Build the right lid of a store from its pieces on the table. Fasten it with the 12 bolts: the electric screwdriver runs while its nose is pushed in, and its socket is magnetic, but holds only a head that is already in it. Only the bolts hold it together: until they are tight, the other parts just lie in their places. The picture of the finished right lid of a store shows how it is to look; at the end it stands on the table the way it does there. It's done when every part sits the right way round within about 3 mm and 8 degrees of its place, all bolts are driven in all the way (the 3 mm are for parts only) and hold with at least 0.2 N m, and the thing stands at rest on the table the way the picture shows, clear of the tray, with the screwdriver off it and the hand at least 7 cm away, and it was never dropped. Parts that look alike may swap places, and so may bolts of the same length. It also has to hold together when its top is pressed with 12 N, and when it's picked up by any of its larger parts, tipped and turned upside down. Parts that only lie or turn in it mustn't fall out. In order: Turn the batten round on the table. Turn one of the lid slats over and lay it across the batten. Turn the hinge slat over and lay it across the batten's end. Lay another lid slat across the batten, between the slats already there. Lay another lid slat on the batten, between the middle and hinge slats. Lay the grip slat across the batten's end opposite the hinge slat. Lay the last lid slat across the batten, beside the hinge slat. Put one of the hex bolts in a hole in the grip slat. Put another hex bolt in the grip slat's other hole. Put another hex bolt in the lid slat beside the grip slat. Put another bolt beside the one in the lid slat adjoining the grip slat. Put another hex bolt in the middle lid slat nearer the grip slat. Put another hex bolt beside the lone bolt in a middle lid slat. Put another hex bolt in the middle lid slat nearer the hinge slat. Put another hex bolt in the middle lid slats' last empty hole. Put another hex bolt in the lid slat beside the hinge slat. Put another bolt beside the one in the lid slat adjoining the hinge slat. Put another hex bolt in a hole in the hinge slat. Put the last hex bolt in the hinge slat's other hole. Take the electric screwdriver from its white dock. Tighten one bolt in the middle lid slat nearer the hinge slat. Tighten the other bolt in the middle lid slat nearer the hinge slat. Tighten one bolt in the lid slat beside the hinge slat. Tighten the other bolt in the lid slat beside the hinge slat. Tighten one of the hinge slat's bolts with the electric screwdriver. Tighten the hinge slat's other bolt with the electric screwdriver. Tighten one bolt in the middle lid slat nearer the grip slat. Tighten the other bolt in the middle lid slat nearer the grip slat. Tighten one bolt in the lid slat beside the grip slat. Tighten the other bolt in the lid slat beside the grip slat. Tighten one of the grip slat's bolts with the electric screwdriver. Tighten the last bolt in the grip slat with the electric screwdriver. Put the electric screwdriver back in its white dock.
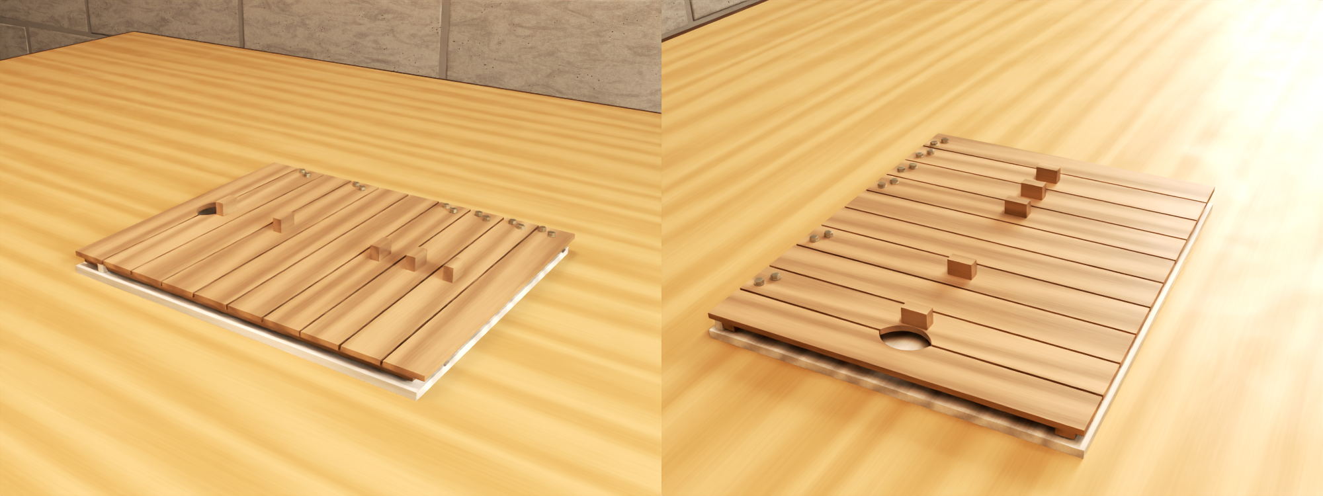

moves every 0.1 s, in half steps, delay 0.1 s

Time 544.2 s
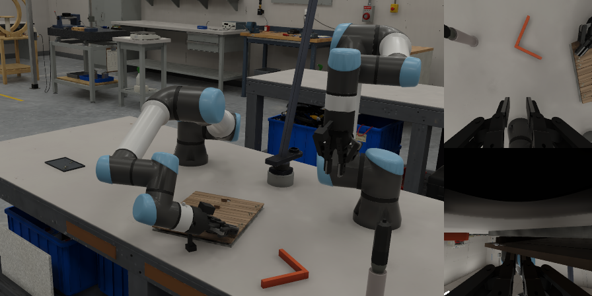C517 R515664594582539543453500589006 L578608569500600498425501566028

hold
hold
hold
hold
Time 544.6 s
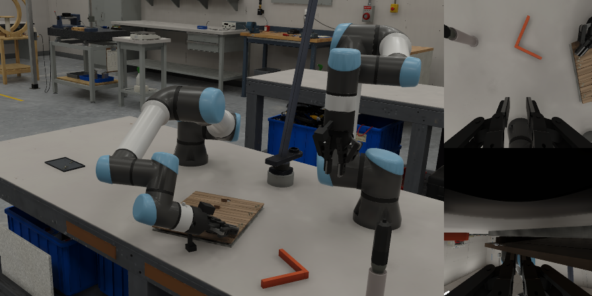C517 R515664594582539543453500589006 L578608569500600498425501566028

hold
hold
R500500500500500500508
hold
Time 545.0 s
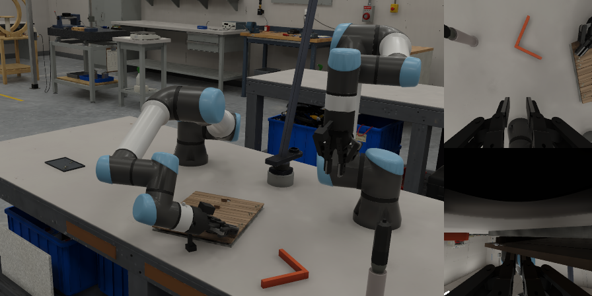C517 R515664594582539543453500589007 L578608569500600498425501566028

hold
hold
R500496500
R500490500
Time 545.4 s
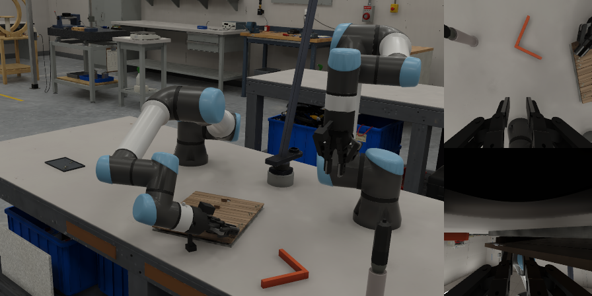C517 R515664594582539543453500589014 L578608569500600498425501566028

R498476499
R497462503498500501500
R486454513494500500496
R472456528489500501500
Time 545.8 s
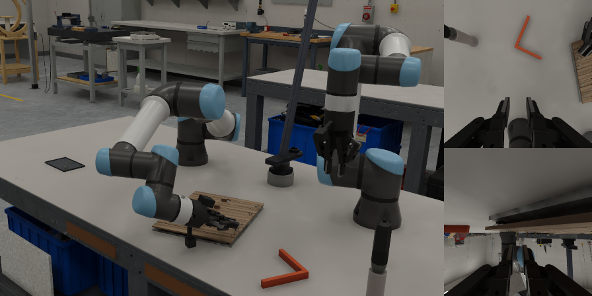C517 R515658594581540542454501589014 L578608569500600498425501566028

R454468544483500502500
R439480559477500502500
R429490566472500503500
R426490570470500503500
